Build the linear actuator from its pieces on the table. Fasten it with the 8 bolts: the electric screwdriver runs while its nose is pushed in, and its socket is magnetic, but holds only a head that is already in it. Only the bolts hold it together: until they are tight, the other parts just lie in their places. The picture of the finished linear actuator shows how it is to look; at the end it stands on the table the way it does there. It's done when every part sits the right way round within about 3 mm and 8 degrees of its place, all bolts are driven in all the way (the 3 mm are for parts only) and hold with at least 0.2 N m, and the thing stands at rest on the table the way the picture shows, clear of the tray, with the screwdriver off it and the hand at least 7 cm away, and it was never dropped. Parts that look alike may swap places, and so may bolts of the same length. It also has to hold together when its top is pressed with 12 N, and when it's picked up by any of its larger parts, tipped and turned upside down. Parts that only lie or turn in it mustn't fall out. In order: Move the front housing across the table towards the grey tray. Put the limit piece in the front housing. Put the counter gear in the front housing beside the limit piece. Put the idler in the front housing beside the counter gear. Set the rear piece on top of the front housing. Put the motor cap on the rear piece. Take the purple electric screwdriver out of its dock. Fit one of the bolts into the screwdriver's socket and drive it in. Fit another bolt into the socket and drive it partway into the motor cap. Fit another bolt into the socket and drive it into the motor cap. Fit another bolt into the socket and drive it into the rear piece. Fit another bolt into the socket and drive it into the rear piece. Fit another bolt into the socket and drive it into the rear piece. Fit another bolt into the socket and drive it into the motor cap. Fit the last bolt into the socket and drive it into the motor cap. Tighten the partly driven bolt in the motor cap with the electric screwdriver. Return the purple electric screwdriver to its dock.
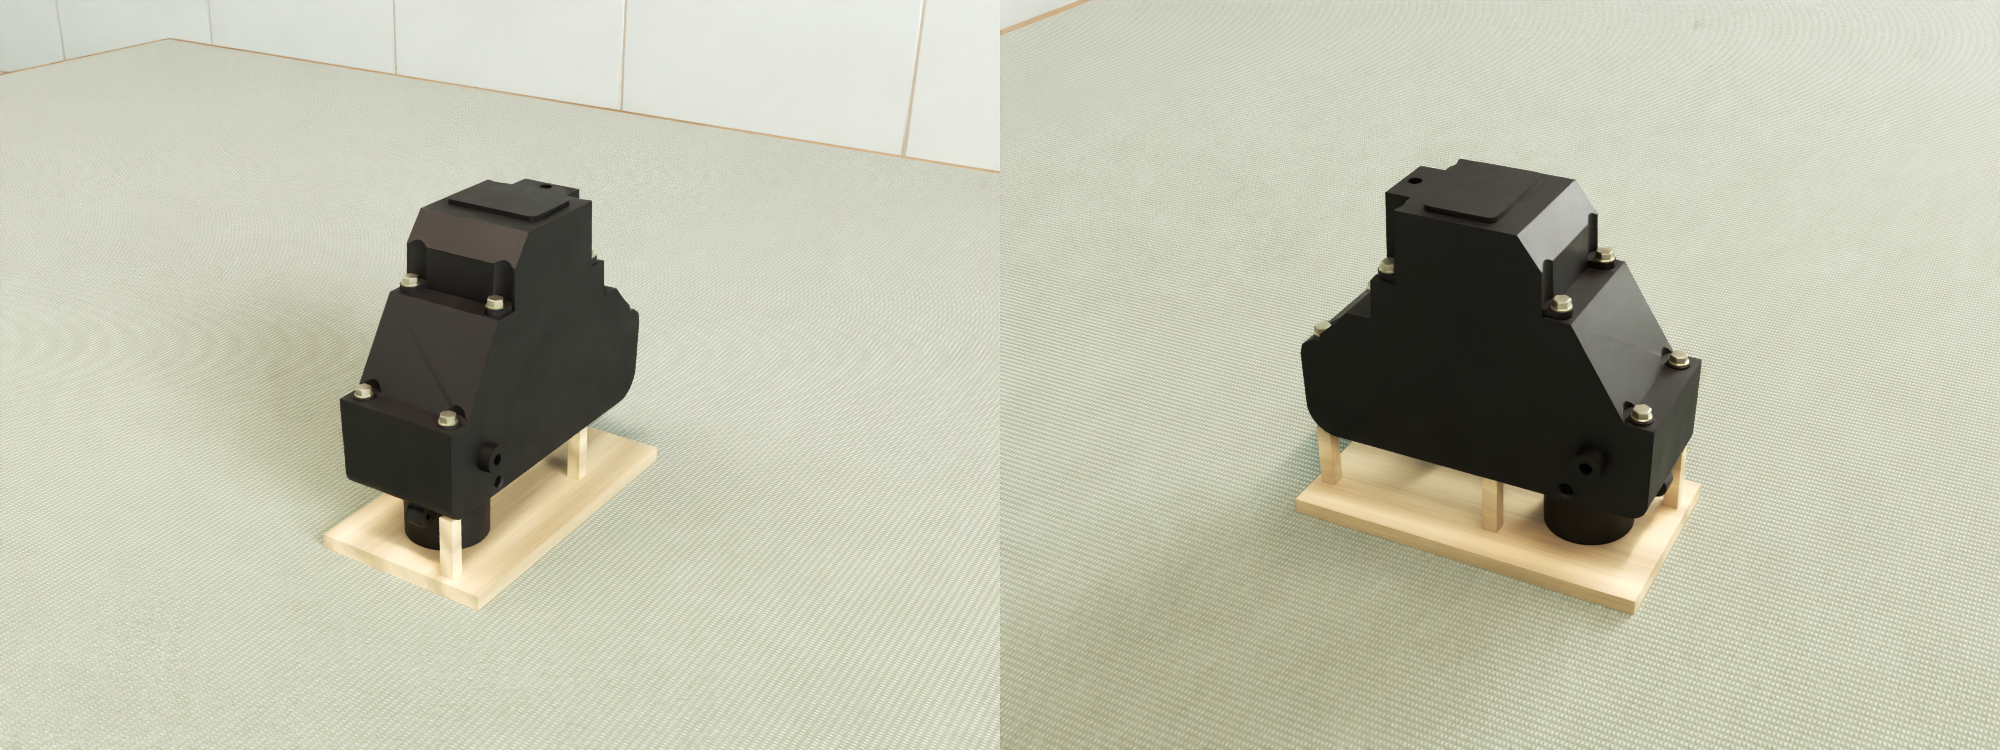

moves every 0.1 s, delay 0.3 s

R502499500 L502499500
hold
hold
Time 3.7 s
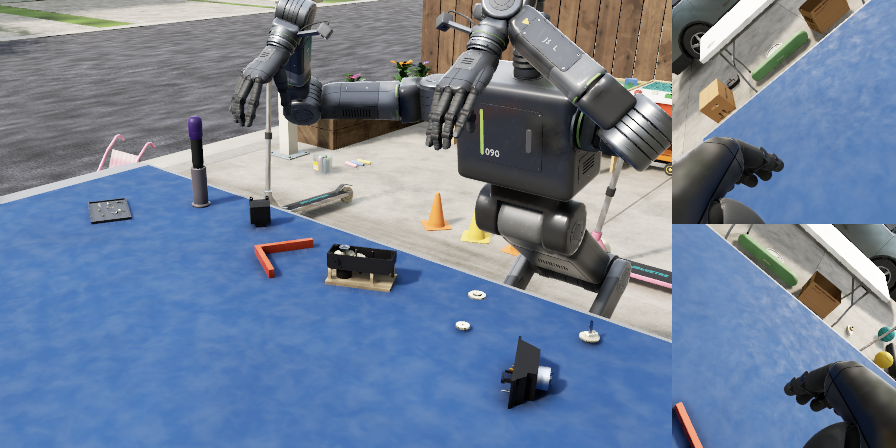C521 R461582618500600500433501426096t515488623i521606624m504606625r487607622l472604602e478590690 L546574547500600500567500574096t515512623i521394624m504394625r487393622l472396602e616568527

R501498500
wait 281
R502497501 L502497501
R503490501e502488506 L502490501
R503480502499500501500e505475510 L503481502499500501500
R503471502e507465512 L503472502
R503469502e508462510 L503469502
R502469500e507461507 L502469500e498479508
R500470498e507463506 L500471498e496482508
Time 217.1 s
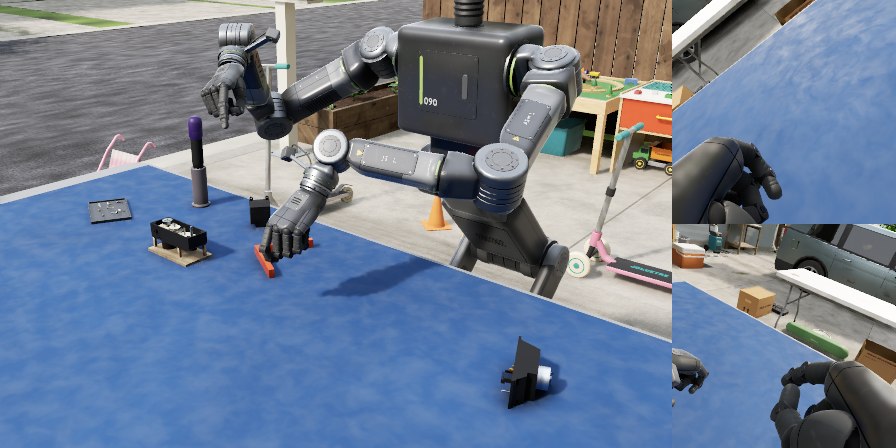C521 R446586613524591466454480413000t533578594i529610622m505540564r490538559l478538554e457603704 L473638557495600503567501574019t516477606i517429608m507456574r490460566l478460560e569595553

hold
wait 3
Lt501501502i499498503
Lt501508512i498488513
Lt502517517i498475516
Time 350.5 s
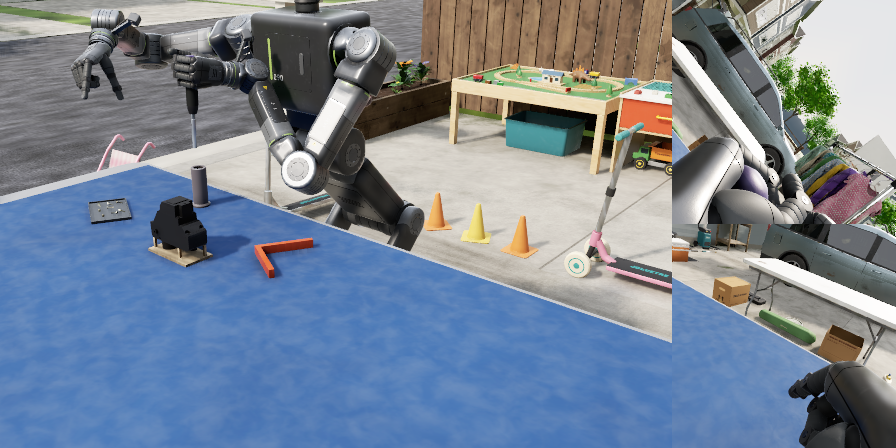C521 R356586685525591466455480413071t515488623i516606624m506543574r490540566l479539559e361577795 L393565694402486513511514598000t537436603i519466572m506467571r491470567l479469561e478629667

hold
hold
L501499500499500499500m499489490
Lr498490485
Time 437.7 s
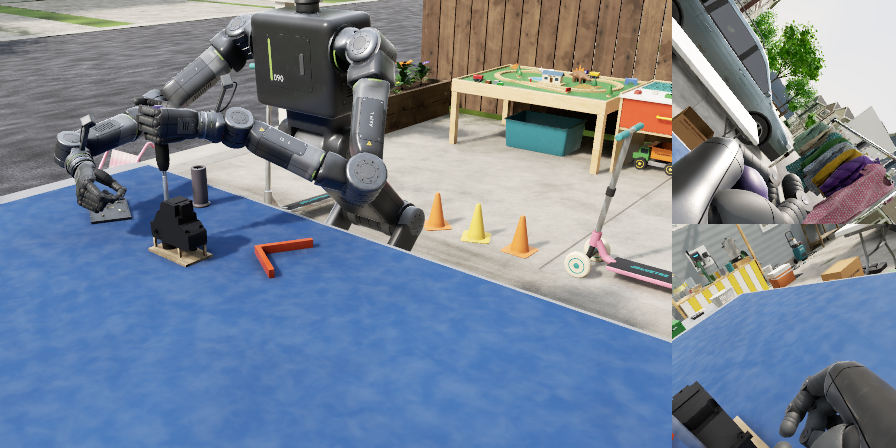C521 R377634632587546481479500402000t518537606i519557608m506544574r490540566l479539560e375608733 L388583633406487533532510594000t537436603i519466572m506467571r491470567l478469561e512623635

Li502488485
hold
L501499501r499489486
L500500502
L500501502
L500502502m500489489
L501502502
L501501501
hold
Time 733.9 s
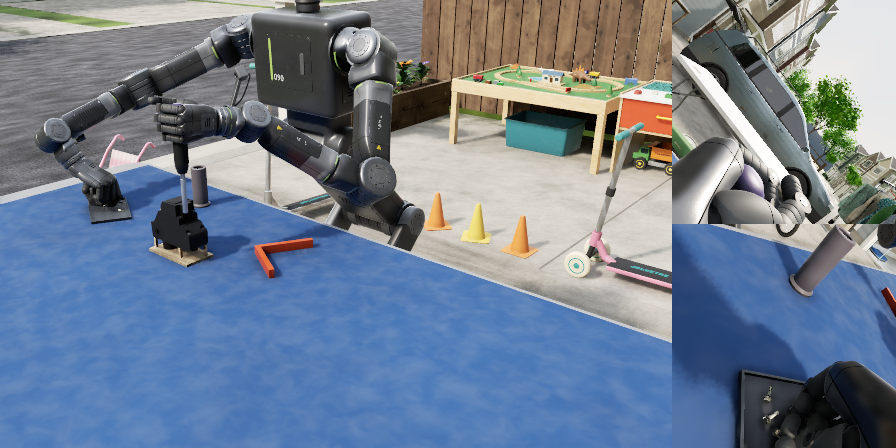C521 R348660686500600500599500485000t518541605i519554606m507544566r491540559l479540553e363595748 L402576603401489504503513599000t536437603i520464569m505465569r491469565l478469560e516626638

R500500501t500502499i500497499m500501499
R500496502t500501500i500498500r499502499
R500492502i500499500m500500501r500501500l500500501
R500489501m500499502r500501501
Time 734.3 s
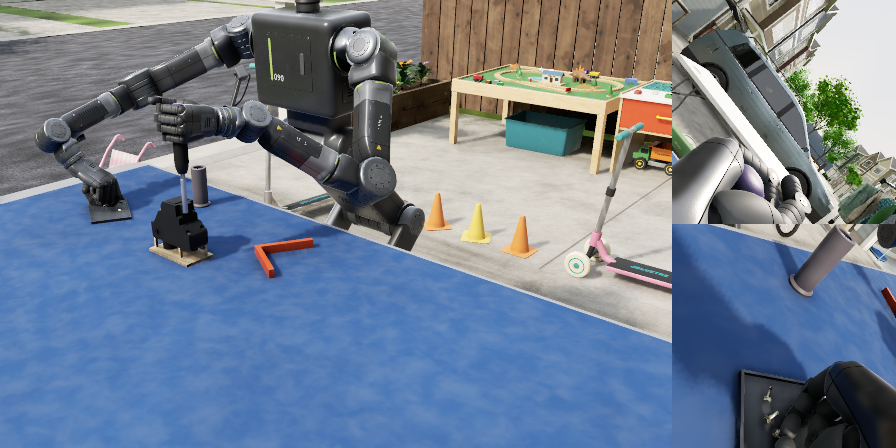C521 R348660686500600500599500485000t518541605i519554606m507545563r490541557l479541551e363595748 L402576603401490504503513599000t536437603i520464569m505465569r491469565l478469560e516626638

R501490500t500501500i500499500m500499503r500500502l501499502
Rm500499503r500499502l501499502
Rr500499502
Rm500500502r500499502l500500502
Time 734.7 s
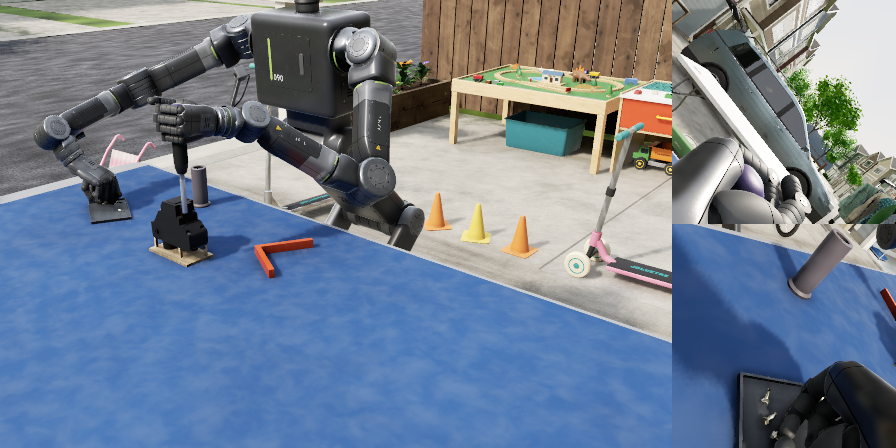C521 R347658687499600500599501485000t518541605i519554607m507545564r490542557l478542552e362594749 L402576603401490504503513599000t536437603i520464569m505465569r491469565l478469560e516626638

Rm500500502
Rr500500501
Rr500500501
Rm500500501l501499501
Lr500489491
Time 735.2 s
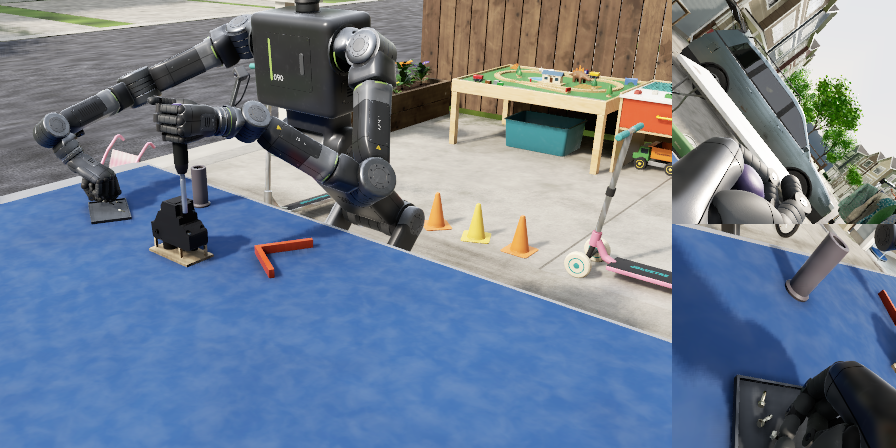C521 R347657687499600500599501485000t518541605i519554607m507544568r490541561l478541555e362594750 L402576603401490504503513599000t536437603i520464569m505465569r491469565l478469560e516626638

hold
Li501490486
hold
Lr499489490
hold
Rt499500500m500500501
Ll500492488
Rr500500501 Lr498490490
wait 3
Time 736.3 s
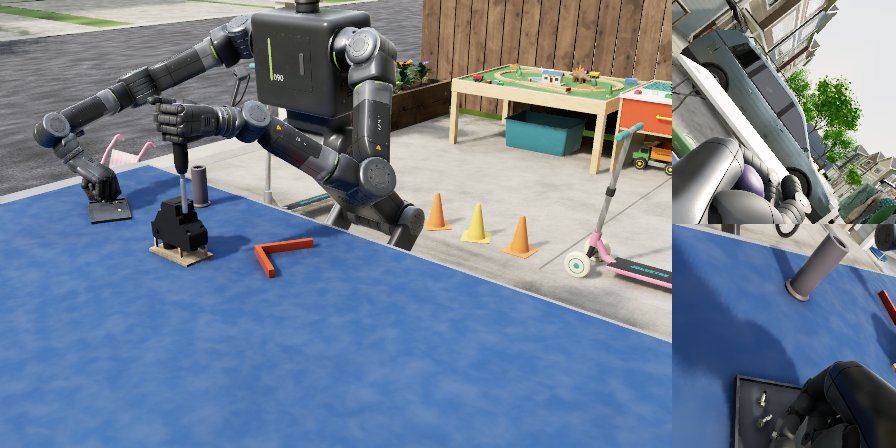C521 R347657687499600500599501485000t517540605i519554607m507543569r490541561l479540556e362594749 L402576603401490504503513599000t536437603i520464569m506465569r492469565l478469560e516626638

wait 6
Li502490486
hold
hold
hold
Lr499489490
Rt501500500
hold
hold
hold
hold
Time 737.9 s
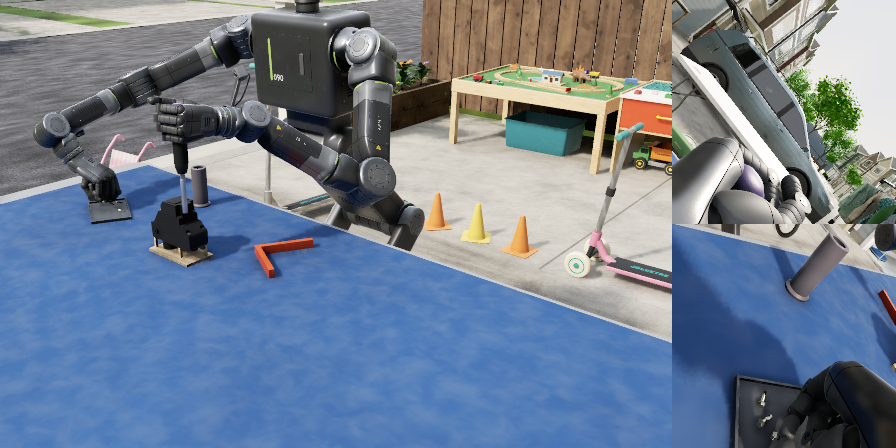C521 R347657687499600500599501485000t517540606i519554607m507543569r490541562l479540556e362594749 L402576603401490504503513599000t536437603i520464569m505465569r491469565l478469560e516626638

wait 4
R501495500 L501497501
R500490500 L501495501l501491487
R501481500500501499500 L501493501
R502475500500502499500 L502492501
R504474498501506497500 L501490501
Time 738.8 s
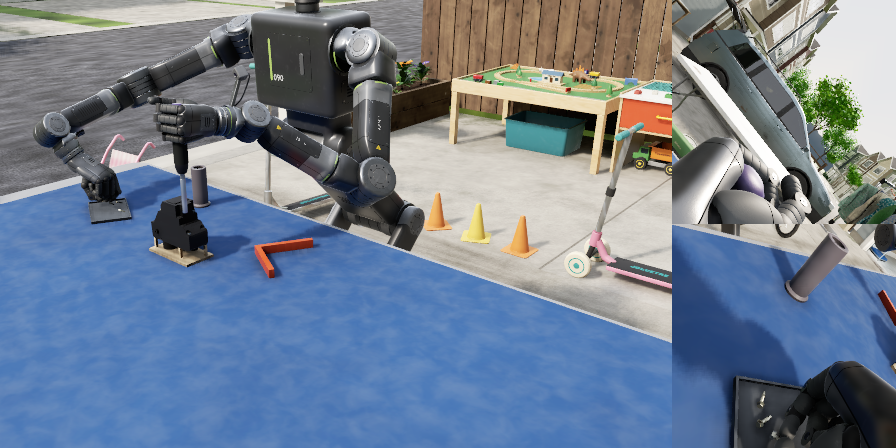C521 R347656687500600500599500485000t518540606i519554607m507543569r490541562l479540556e362594750 L402576603401490504503513599000t536437603i520464569m505465569r491469565l478469560e516626638

R506478495502509494500 L500489502l501491488
R508484493504512492500 L498489506500501499500
R507488493504512491500 L496490510500502499500
R508490494504512491500 L494490514500503500500
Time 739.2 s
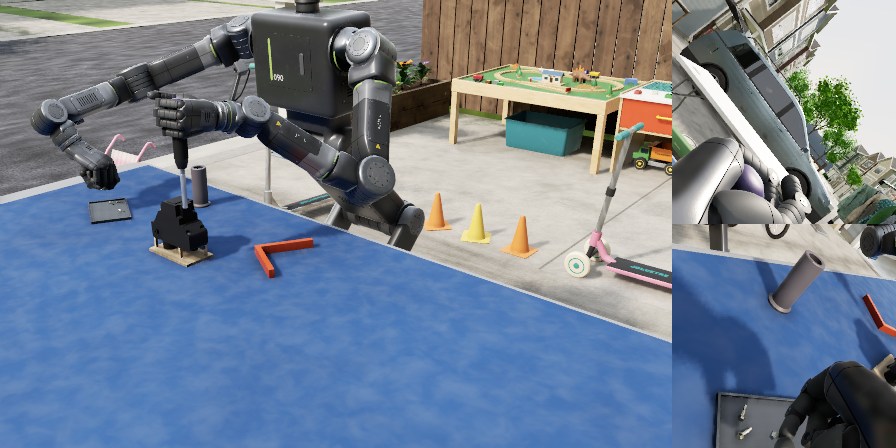C521 R348647686503600501598498480000t518540606i519554607m507543569r490541562l479540556e361592751 L402573603401490504503514599000t536437603i520464569m505465569r491469565l478469560e515625637

R508491495504512491500 L492491517500503500500
R508492495505512491500 L491492520500504499500e491497498
R507492495505512490500 L490492522499504499500
R507492495505512490500 L489492522499504499500e489497499
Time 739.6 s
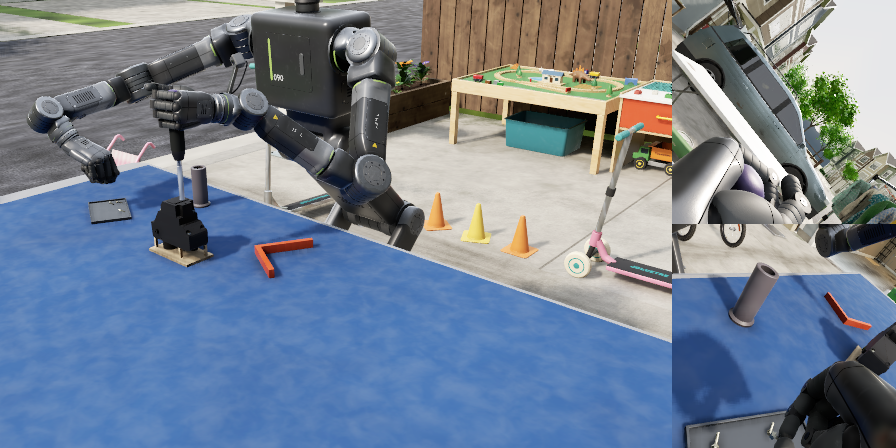C521 R351643683515599505592488464000t518540606i519554607m507543569r490541562l479540556e361592750 L400570607401489507505513599000t536437603i520464569m505465569r491469565l478469560e513624636

R508492495505511490500t500501500 L489493521500504499500l500491488
R508492495505511490500 L489492521500504500500e488497499
R507492494505511490500 L489492522500504500500
R506492494505511490500 L489492521500504499500
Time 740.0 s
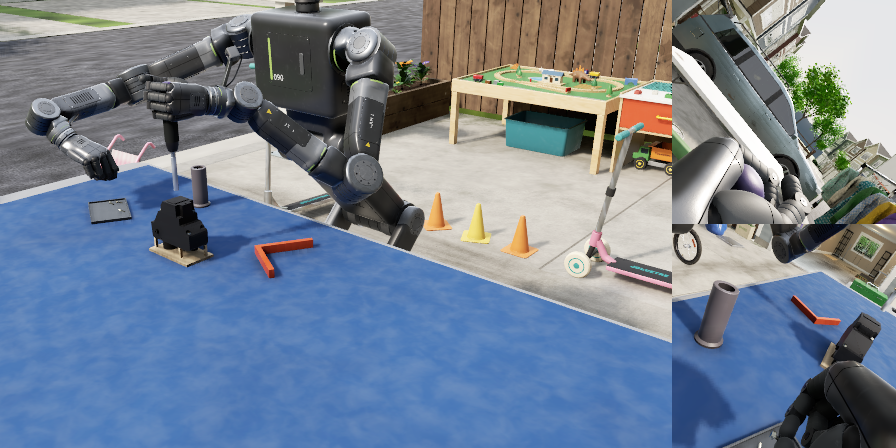C521 R354640681529595508583479448000t518540606i519554607m507543569r490541562l479540556e361592749 L395567616401490512511514598000t536437603i520464569m505465569r491469565l478469560e509623636

R507492495505510490500 L489491521500504499500i501490486
R508492496506510489500 L490491521499504499500e486496499
R507492495506510489500 L491492522499504499500e487497500
R507492494506510489500 L491492521500504499500e487496500
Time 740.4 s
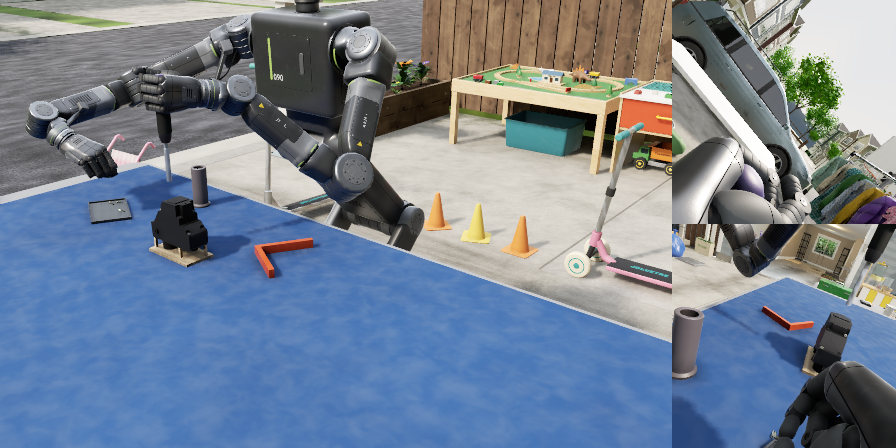C521 R357637679544589509570472435000t518540606i519554607m507543569r490541562l479540556e362594748 L390565624402490517516513598000t536437603i520464569m505465569r491469565l478469560e503623637

R507493494506509489500 L490491521500504500500e486496501
R507493495506509488500 L489491521500504500500
R507494495506508488500e501502500 L489492521500504499500e485496501
R508493495506508488500 L489491522499504499500e485495501
